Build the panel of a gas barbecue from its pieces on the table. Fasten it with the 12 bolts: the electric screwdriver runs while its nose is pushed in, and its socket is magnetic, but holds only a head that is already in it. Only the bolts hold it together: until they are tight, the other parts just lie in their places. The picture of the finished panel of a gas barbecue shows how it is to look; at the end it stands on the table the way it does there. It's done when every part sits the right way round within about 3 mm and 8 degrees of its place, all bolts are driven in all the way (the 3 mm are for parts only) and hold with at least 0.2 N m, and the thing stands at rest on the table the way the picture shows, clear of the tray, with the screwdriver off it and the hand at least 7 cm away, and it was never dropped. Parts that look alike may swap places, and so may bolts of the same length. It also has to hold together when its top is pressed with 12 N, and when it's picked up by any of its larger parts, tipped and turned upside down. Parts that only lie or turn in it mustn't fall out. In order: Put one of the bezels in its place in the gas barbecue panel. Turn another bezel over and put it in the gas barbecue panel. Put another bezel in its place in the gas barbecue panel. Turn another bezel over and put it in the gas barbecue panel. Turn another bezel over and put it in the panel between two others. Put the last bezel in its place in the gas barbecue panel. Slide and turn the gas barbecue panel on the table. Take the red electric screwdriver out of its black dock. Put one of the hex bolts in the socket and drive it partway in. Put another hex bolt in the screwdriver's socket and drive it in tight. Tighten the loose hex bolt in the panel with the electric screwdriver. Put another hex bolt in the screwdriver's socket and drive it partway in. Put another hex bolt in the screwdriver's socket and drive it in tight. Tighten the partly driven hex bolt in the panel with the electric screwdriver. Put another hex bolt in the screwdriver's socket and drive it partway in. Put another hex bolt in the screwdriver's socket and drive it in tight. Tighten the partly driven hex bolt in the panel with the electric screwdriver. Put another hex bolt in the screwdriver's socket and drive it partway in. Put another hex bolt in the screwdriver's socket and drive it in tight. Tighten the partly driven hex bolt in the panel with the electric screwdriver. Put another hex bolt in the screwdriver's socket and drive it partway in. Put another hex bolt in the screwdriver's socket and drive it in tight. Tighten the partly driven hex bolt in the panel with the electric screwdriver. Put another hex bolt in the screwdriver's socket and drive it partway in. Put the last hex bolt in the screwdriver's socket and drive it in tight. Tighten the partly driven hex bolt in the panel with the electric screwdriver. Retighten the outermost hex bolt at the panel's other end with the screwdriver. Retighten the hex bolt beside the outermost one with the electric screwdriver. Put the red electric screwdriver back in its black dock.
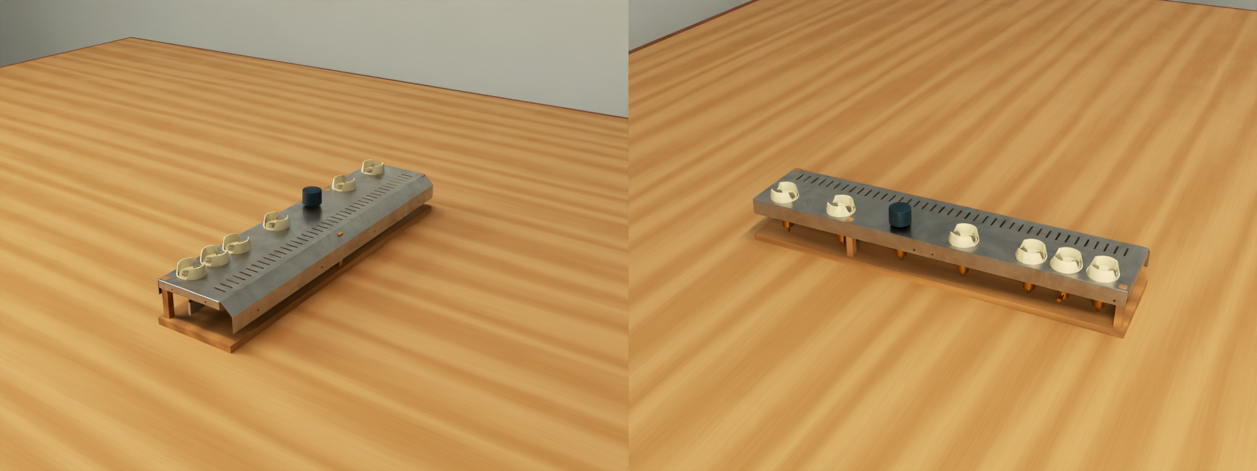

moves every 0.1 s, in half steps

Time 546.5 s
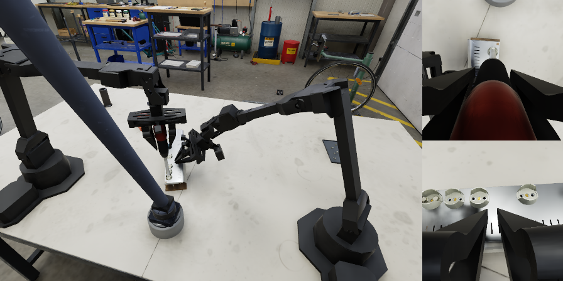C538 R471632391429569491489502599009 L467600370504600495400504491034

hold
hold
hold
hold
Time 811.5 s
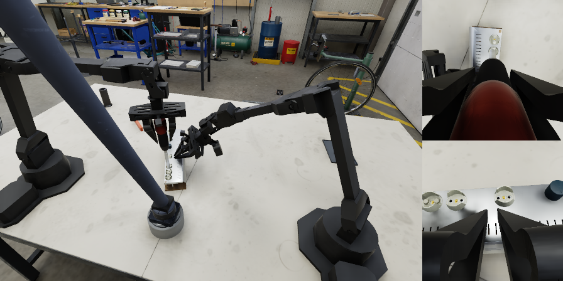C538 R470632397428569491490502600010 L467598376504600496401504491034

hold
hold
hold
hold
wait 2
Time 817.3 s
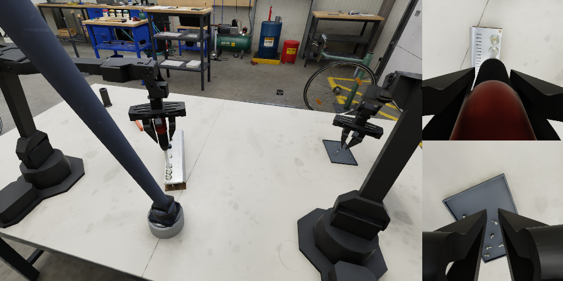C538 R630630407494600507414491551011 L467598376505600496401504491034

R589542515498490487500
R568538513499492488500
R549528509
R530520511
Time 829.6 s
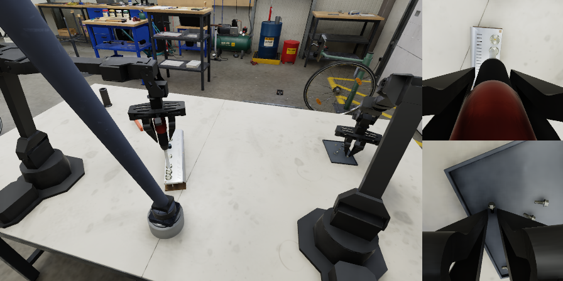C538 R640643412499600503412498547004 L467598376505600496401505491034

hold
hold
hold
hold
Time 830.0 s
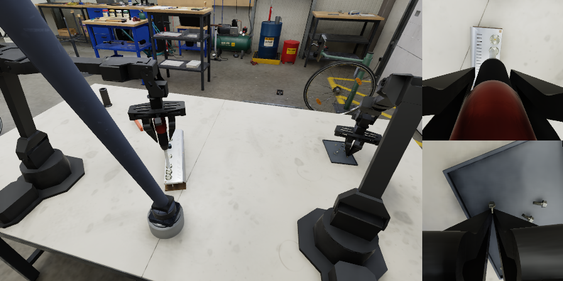C538 R639643412499600503412498547001 L467598376505600496401505491034

hold
hold
hold
hold
hold
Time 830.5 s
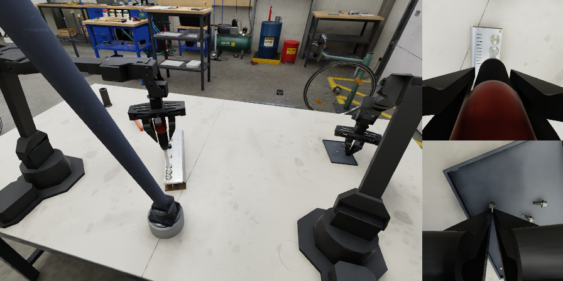C538 R640643412499600503412498547002 L467598376505600496401505491034

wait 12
R507480510 L503470500
R508470511508500497500 L504462505499498491500
R508460514 L504456516499494491500
R506454515 L508452531499490491500
R499446513 L510446552497484492500
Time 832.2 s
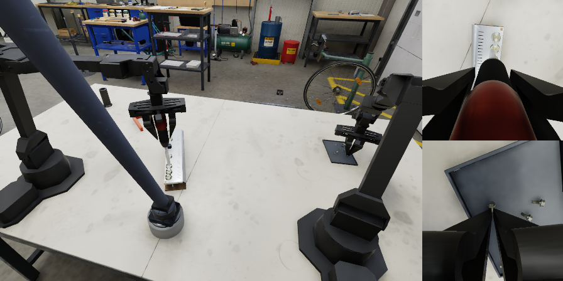C538 R639642412498600502412497547002 L467595378506600496401505488034

R485446511508502501500 L515440573497478492500
R466446507509506506500 L518436590496474491500
R440448506510508510500 L522438602496470491500
R416452504511512515500 L520440604497470490500
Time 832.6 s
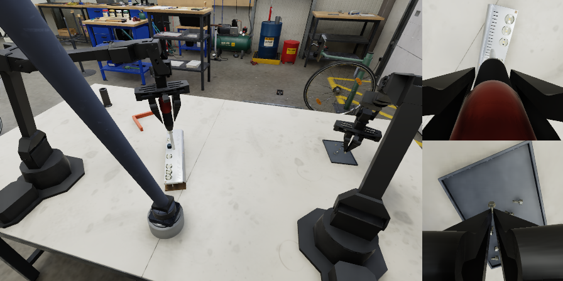C538 R634637412494600505414493550002 L470588392508600495404507475034

R392458501511514522500 L518446593499472491500
R377460500510516527500 L514452574499478491500
R367462500509518530500 L510460552498484494500
R362460500509518533500 L509468533500490493500
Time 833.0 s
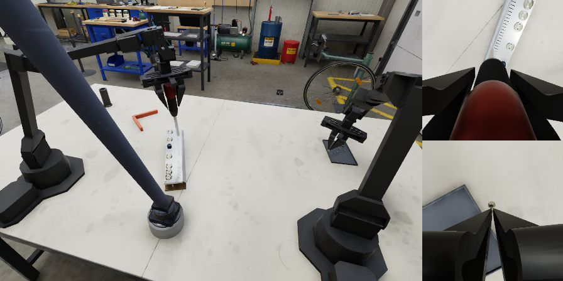C538 R618634411482598508419481556002 L471584403511599495407508464034

R360460500507518534500
R356462498503518535500
R354462496501518536500
R353464497498518536500
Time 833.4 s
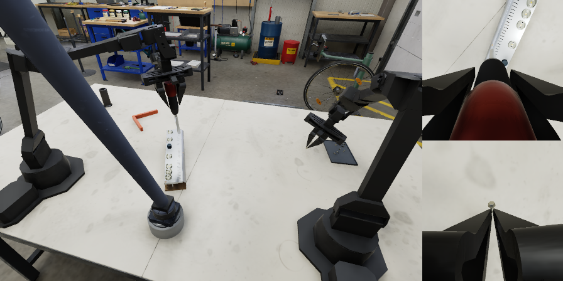C538 R593631411463592511433465565002 L472583405511599495408508462034

R354464496497518537500
R356464495492518537500
R354462496491518536500
R354464496487516537500
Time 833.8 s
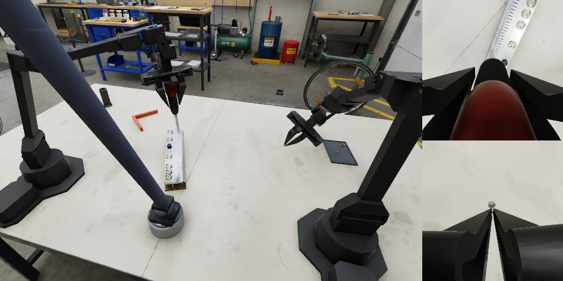C538 R570628410447584510448458574002 L472583405511599495408508462034

R352470496484516536500
R354472499481516536500 L501480502
R355472501478516535500
R357470504477514534500
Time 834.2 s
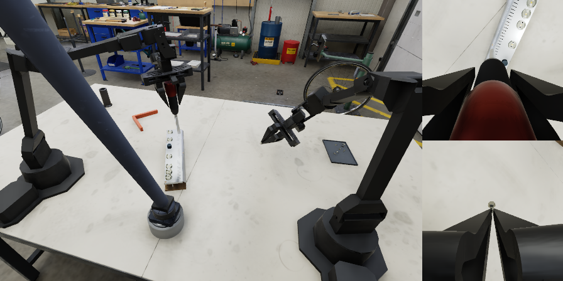C538 R548624409432573506463459583002 L472583405511599495408508462034

R359464506477514534500
R359460506476514535500
R359462503473512534500
R359464503472512533500
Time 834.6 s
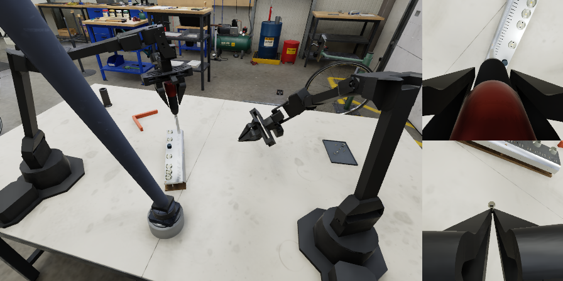C538 R528621409422562501474466590002 L472583405511599495408508462034

R358464501469510532500
R356462502468510531500
R357460500465508530500
R360460497467508529500
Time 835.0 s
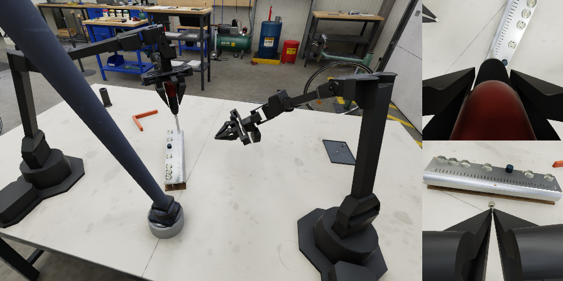C538 R504617408412548494485484598002 L472583405511599495408508462034

R364464496468506528500
R374472497472506523500
R386478498478504518500
R403484498485504513500
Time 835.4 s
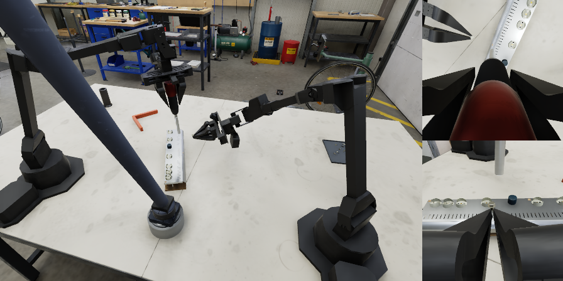C538 R485615407408537490488499599002 L472583405511599495408508462034

R421488500493502510500
R442492502496502508500
R459492505
R473490507
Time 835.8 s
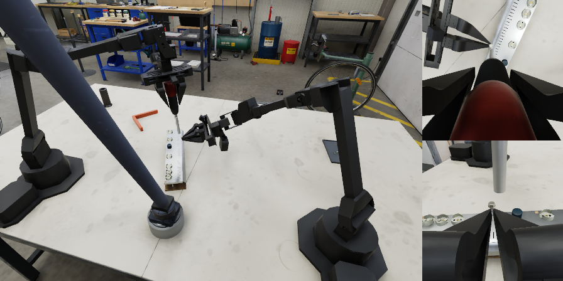C538 R477616406407534489489502599002 L472583405511599495408508462034

hold
R487484507
hold
hold
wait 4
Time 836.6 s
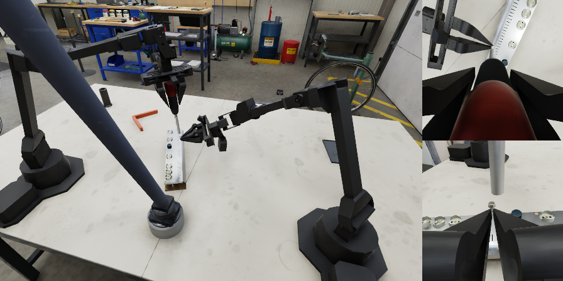C538 R476617406407534489489502599002 L472583405511599495408508462034

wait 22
R494482505
R495478506 L500478500
R495472511 L499474498
R494466512504500505500 L499474498501500492500
R492462513
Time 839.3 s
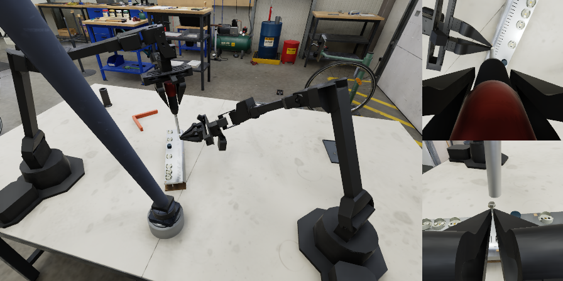C538 R475616407407534489489503599002 L472583405511599495408508462034

R493454510506500505500 L500474500501500492500
R494448509509500506500
R496446508
R496444508
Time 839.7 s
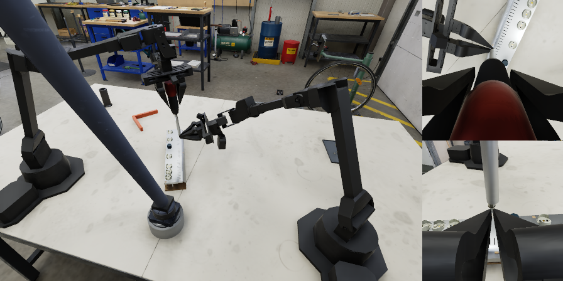C538 R475615407407534489489503599002 L472583405511599495408509462034

R496442508 L497474500503508493500
L494474499503516493500
L496474498503522493500
R496448505509500509500 L498474497503520493500
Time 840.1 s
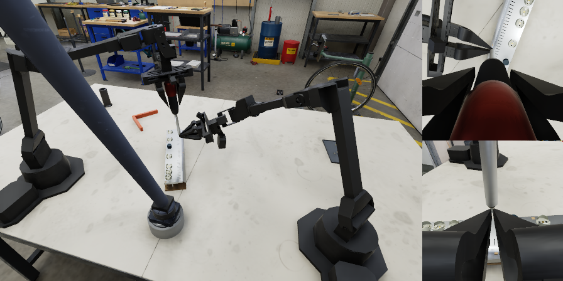C538 R475614407407534489489503599002 L472583405511599495405509470034

L499474498501504492500
R495448506 L502472499500486493500
L501472502500472493500
L500474503500466493500
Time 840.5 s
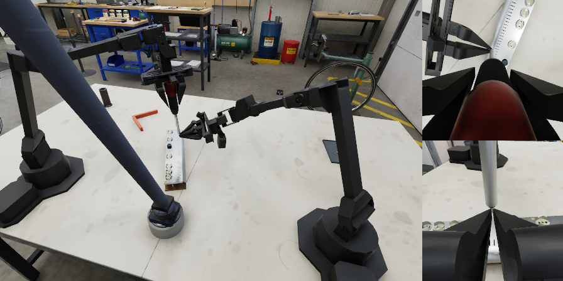C538 R475614407407534489489502599002 L472583405511599495407508463034

L500474503501478494500
L497474502501492494500
L496474501503512493500
L496474498503526493500
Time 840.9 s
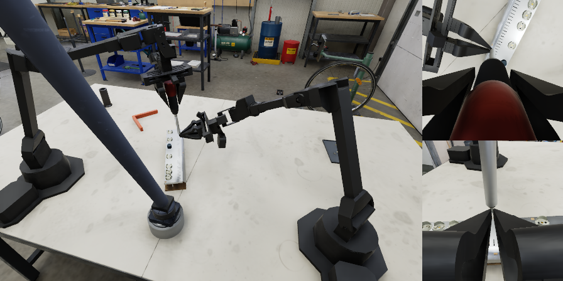C538 R475614407407534489489502599002 L472583405511599495409508460034

R496448505 L498476497504534492500
L501474494503532490500
L502476499503514490500
R496448505 L503476500501494492500
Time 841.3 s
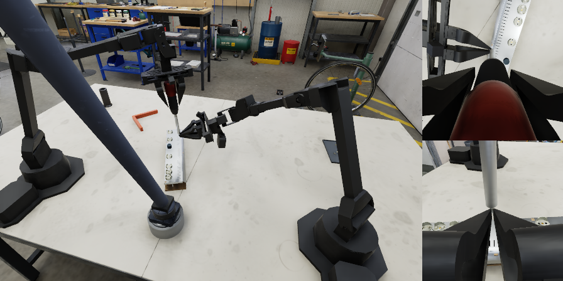C538 R475613407407534489489502599002 L472583405511599495404509474034

L501476504500474493500
L498476504499464496500
L494478502501480494500
R495448504509500509500 L493478500504506495500
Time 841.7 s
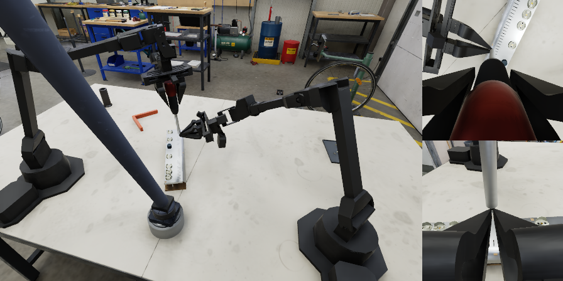C538 R475613407407534489489502599002 L472583405511599495409508460034

L494478499505528494500
R495444506 L497478500507538493500
R494444505508502511500 L497480500505534494500
R494442505 L497480500505524494500
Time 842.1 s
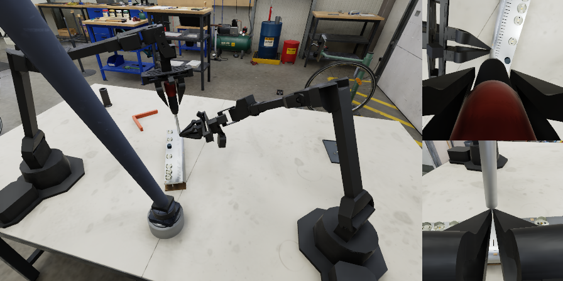C538 R475613407407534489489502599001 L472583405511599495403510478034

L497480500501500494500
L497480500498476497500
L496480498495452496500
L496480498493440497500
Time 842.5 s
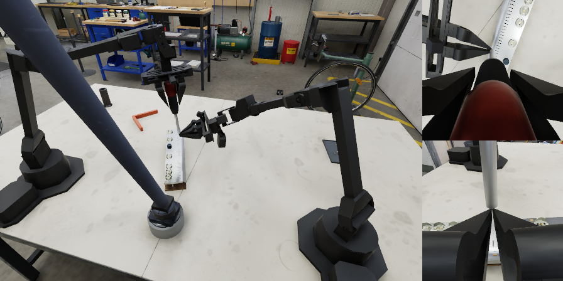C538 R475613408406534489489502599002 L472583405511599495407509465034

L497480500495456496500
L499480498498482497500
L499480498499500496500
L499480498501504494500
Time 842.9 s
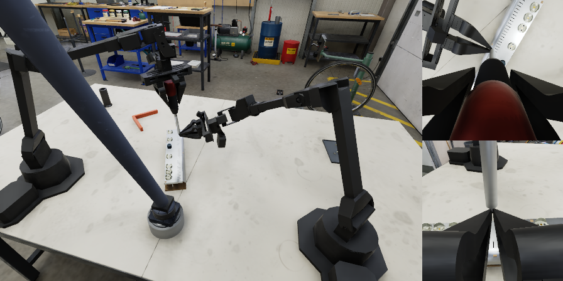C538 R475613407406533489489502599002 L472583405511599495412508453034

R496450505 L499480498
R496456505507500507500 L499476498
R498458504
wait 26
R499460506506500505515
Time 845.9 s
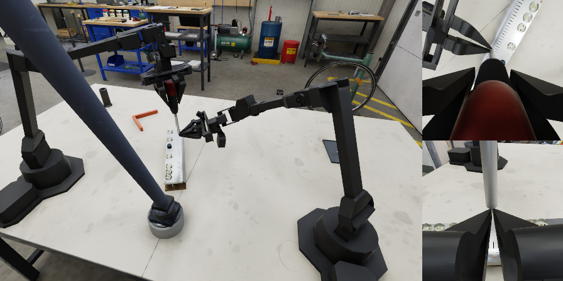C538 R475613407406533489489501599002 L472582405511599495412508453034

R499460506506500505508
hold
hold
R497458507
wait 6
R498470504505502506500
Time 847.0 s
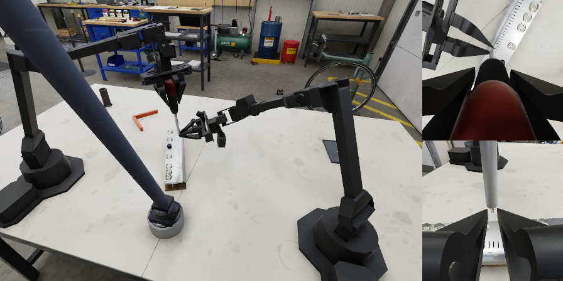C538 R475613407406533489489502599009 L471582405511599495412507453034

R500488503502502503500 L500478500
R500498503
R501502502 L500476500
R497504502500500500500 L498468497
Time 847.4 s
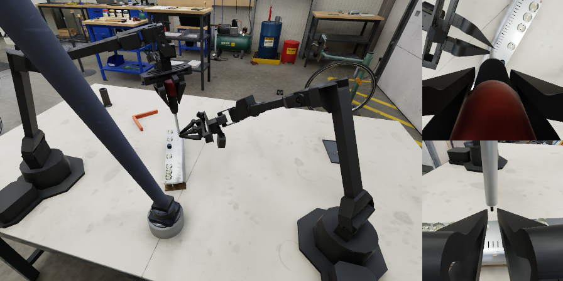C538 R475614407406533489489501599009 L471582405511599495412507453034

R494504502502500496500 L494456495503502490500
R487498499503500488500 L491458484503508490500
R480488497509500479500 L488470469504514492500
R473498493511500467500 L482484451505524494500
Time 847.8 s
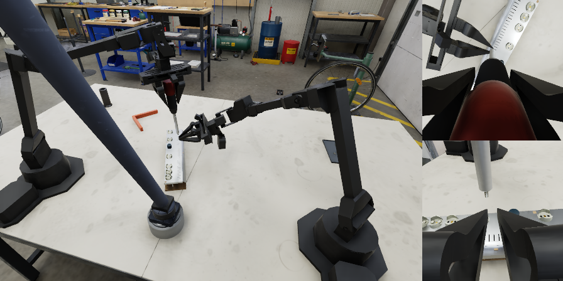C538 R474617407410542489490504599009 L471582403510599495410507457034

R471518491512498459500 L479500434504532495500
R471528491513498456500 L477514423505538496500
R475534493512498459500 L476524419505542496500
R479540495510498466500 L478528422505540496500
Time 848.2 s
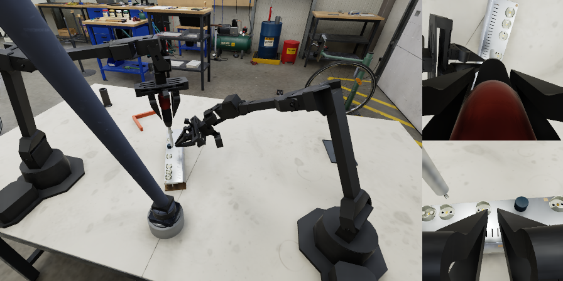C538 R470624404423563490490504599009 L468589392506600495403505477034

R484536499509498479500 L480530431504534495500
R488526504507498490500 L484526447504524495500
R492516506 L490518465503516493500
R493506507 L493506480
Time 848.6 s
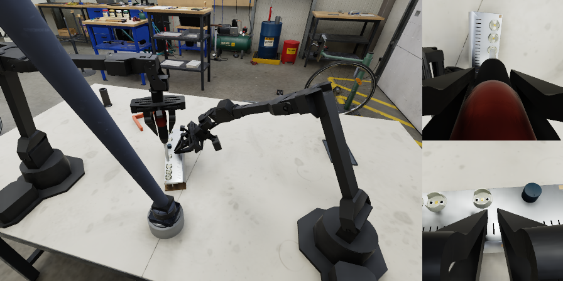C538 R469631404428569490489503599009 L465597384503600495401503489034

R493498507 L497494492
R492492506504500502500 L498484497
L499476498502502489500
hold
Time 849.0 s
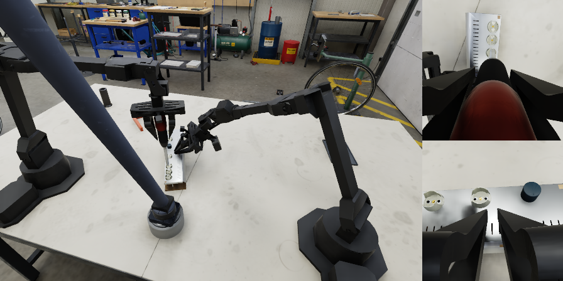C538 R469631404428569491489502599010 L465600383504600495400503491034

hold
hold
hold
hold
hold
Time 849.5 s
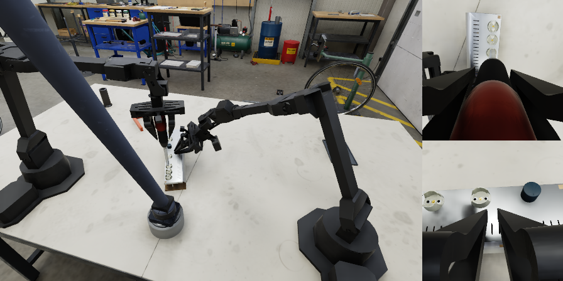C538 R469631404428569491489502599010 L465600383504600495400503491034

hold
hold
hold
hold
hold
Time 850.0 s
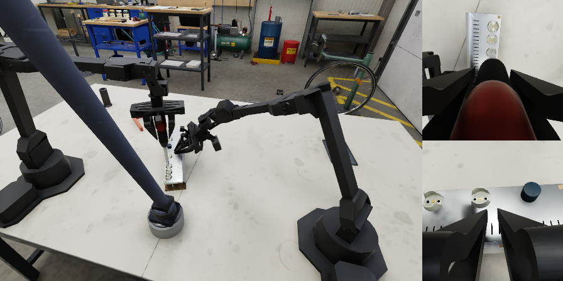C538 R469631404428569491489502599010 L465600383504600495400503491034

hold
hold
hold
hold
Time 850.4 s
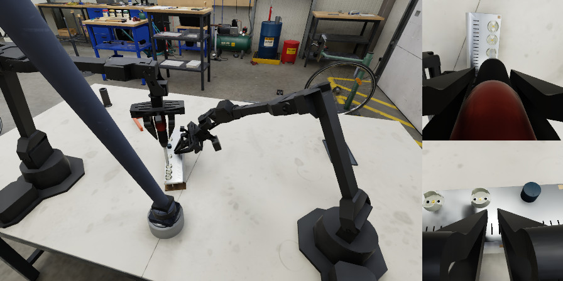C538 R469631404428569491489502599010 L465600383504600495400503491034

hold
hold
hold
hold
hold
